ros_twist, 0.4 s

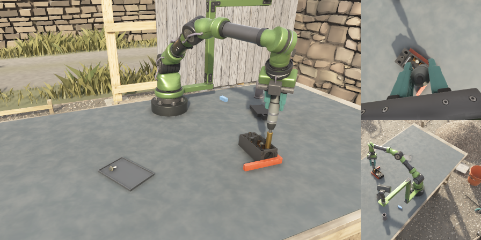R 501 163 183, -28 30 -91, 74 67 -1, 30. Camera 1104 -386 493, -84 33 -43, 37 93 -1

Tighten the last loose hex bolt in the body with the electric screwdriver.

twist: {linear: {x: -0.010, y: -0.013, z: 0.014}, angular: {x: 0.01, y: 0.01, z: 0.00}}
gripper: {position: 0.000}
